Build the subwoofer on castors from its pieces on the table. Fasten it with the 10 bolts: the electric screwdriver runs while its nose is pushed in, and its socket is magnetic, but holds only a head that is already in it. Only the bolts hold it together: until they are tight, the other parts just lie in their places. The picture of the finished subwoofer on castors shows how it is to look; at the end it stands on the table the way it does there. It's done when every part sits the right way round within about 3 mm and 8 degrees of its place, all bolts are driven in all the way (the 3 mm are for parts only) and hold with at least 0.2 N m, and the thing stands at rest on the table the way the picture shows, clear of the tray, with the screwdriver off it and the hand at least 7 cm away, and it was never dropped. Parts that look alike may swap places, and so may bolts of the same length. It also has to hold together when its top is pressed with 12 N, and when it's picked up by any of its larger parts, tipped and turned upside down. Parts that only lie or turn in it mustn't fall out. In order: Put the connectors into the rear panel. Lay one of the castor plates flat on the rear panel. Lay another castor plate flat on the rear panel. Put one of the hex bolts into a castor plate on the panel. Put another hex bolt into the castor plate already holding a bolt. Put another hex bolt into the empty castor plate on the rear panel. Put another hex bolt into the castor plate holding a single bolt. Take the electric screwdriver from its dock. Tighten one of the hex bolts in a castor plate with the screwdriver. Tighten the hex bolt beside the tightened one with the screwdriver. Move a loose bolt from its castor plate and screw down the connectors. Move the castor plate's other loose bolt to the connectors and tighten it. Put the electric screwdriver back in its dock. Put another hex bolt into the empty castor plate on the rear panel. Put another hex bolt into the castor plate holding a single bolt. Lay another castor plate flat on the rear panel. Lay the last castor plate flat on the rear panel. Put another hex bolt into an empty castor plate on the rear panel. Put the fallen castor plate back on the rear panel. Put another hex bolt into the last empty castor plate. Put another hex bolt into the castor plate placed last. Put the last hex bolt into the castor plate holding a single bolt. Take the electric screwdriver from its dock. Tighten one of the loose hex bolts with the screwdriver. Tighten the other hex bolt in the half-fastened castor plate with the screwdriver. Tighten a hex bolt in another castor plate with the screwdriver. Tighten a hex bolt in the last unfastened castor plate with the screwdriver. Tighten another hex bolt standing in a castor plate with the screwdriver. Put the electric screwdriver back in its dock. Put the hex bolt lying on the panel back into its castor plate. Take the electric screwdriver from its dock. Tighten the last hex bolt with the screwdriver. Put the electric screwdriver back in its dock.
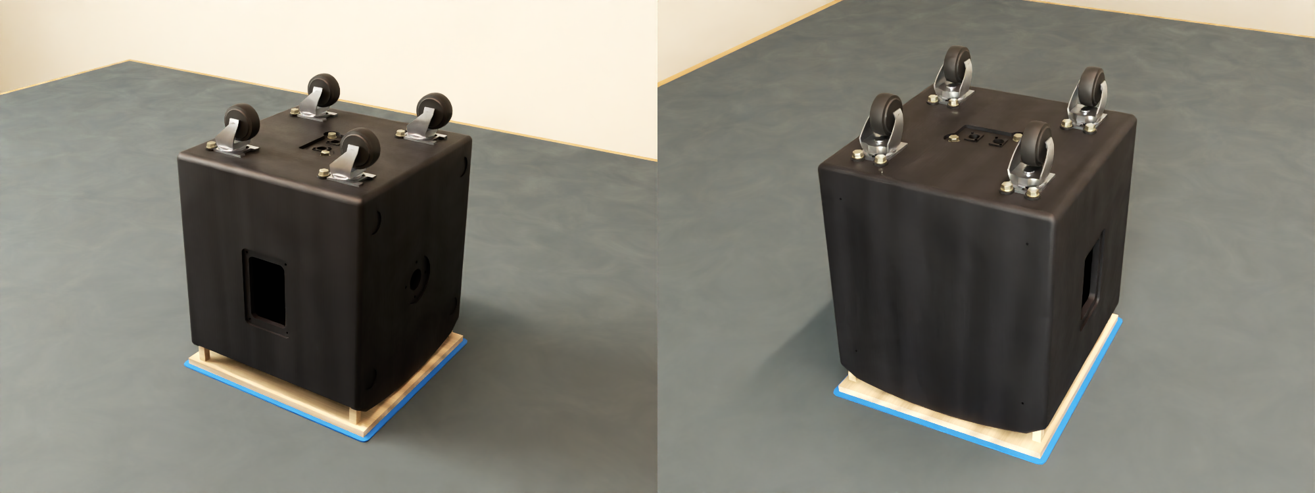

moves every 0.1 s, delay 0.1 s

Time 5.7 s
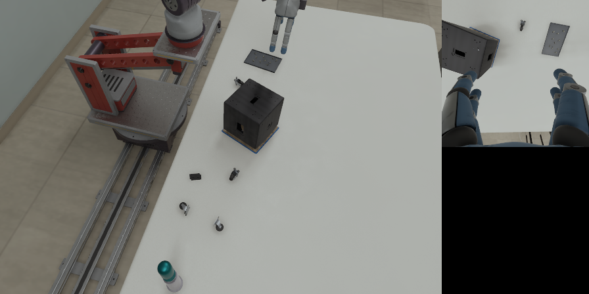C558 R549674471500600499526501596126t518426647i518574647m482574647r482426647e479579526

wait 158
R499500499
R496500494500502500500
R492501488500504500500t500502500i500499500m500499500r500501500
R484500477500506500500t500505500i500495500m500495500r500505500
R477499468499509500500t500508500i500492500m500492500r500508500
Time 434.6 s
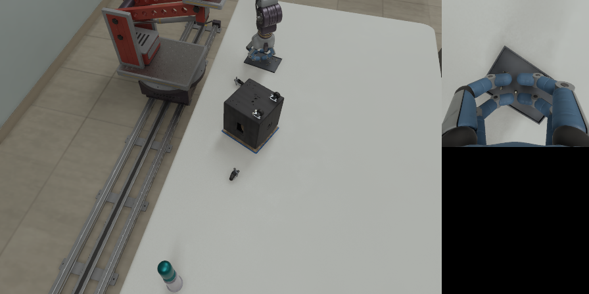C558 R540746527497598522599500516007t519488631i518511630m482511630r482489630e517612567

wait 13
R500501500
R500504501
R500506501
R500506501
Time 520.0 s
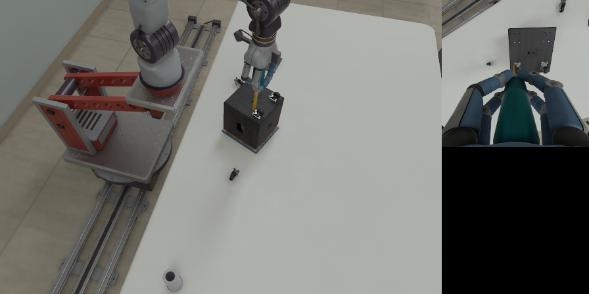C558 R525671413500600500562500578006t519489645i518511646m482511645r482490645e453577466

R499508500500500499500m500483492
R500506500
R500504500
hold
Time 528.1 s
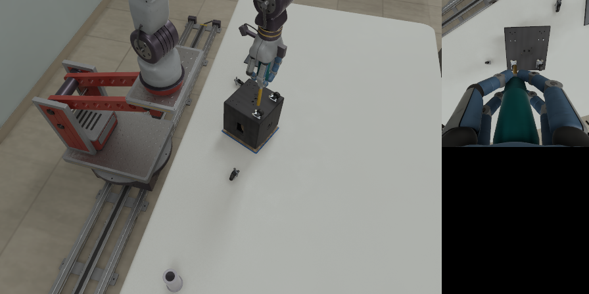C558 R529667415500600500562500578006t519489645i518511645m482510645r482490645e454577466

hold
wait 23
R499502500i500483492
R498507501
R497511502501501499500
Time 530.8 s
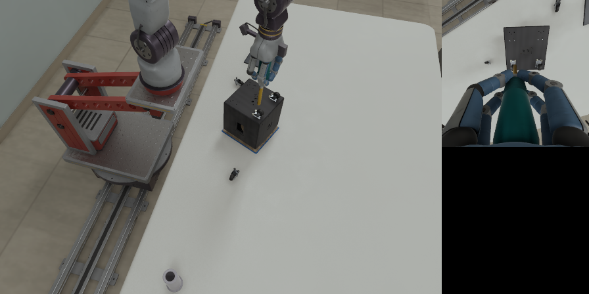C558 R529667415500600500562500578006t519489645i518511645m482510645r482490645e454577466

R496512503r500515493
R496511502m500485493
R498510501
R499508500
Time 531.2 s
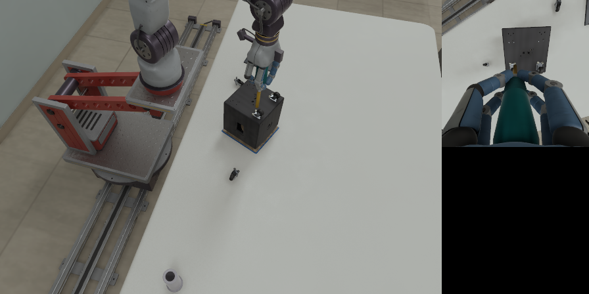C558 R528673416501600501563499578006t519489645i518511646m482510645r482490645e454577466

R500507500
R500504500
R500502500i500484492
hold
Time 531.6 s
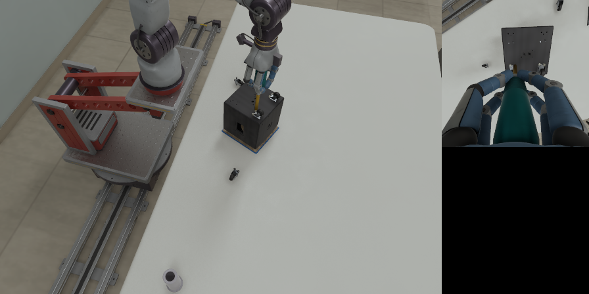C558 R528676416501600501563499578006t519489645i518511646m482510645r482490645e455577465

R500499500
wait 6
R500500500
hold
R500500500
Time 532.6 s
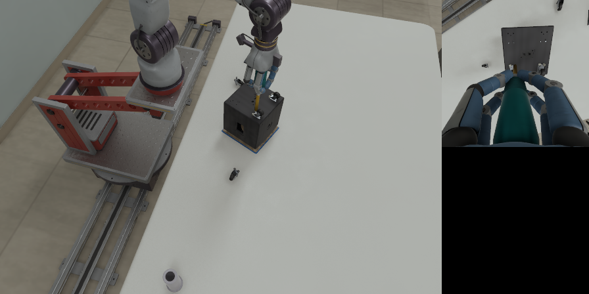C558 R528676416501600501563499578006t519489645i518511646m482510645r482490645e455577465

R500500500
R500501500
hold
R500500500
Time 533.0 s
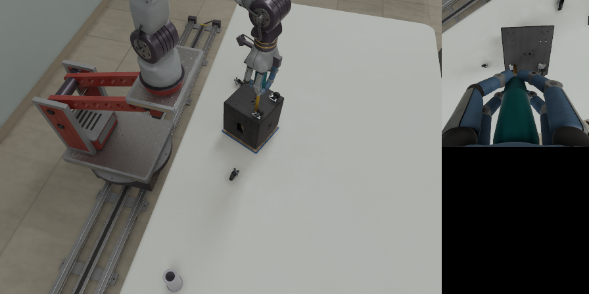C558 R528677416501600501563499578006t519489645i518511646m482510645r482490645e455577465

R500500500
R500501500
hold
R500500500
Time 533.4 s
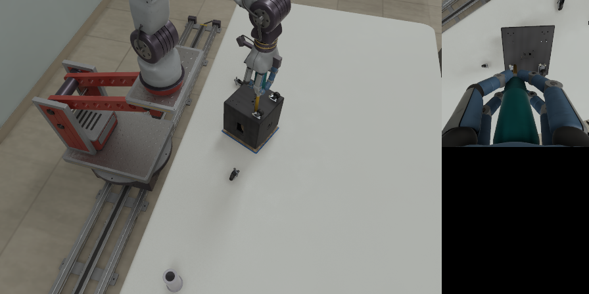C558 R528677416501600501563499578006t519489645i518511645m482510645r482490645e455577465

R500501500
hold
R500502500
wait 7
R500502500
hold
R500503500
hold
R500503500
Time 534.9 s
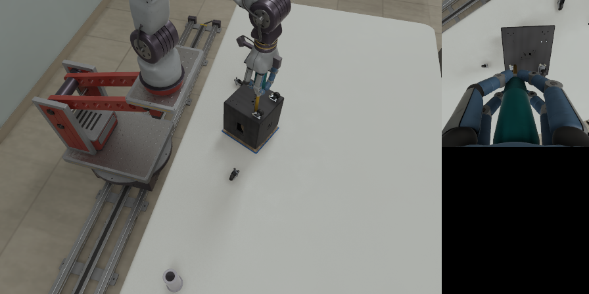C558 R528678416501600501563499578006t519489645i518511645m482510645r482490645e455577465

hold
R500503500
hold
hold
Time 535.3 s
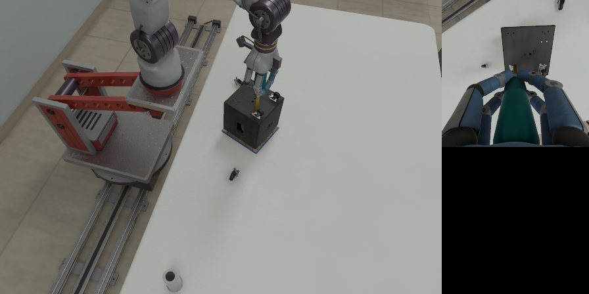C558 R528678416501600501563499578006t519489645i518511645m482510645r482490645e456578465

R500503500
hold
hold
R500503501
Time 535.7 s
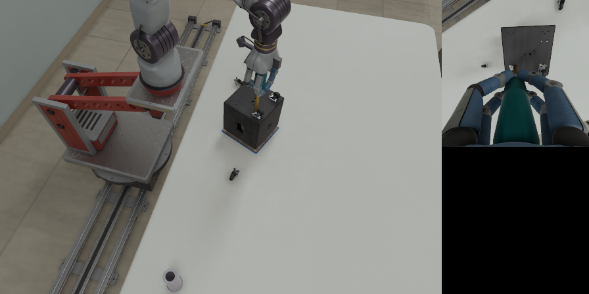C558 R528678416501600501563499578006t519489645i518511645m482510645r482490645e456578464

hold
R500503500
hold
R500503500
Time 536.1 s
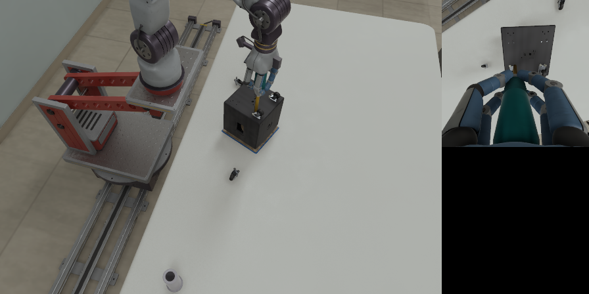C558 R528678416501600501563499578006t519489645i518511645m482510645r482490645e456578465

hold
R500504500
hold
hold
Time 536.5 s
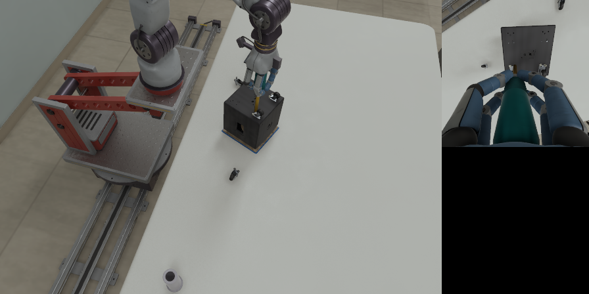C558 R528678416501600501563499578006t519489645i518511645m482510645r482490645e456578464

hold
hold
hold
hold
